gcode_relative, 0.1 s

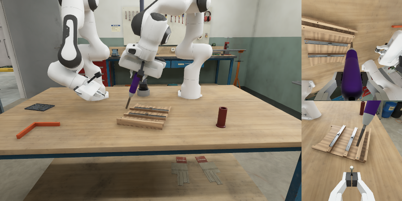R 445 -217 898, 0 86 -51, 100 0 0, 2. L 515 -26 1011, -26 -33 -91, 4 -94 33, 34. Camera 1343 5 1186, -94 4 -33, 4 100 0

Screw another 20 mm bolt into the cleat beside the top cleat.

T1 G91 G1 X-0.2 Y20.9 Z-4.8 A0.0 B0.0 C0.0 S0.0
T2 G91 G1 X-14.4 Y12.5 Z11.3 A-0.7 B-2.9 C0.6 S0.1
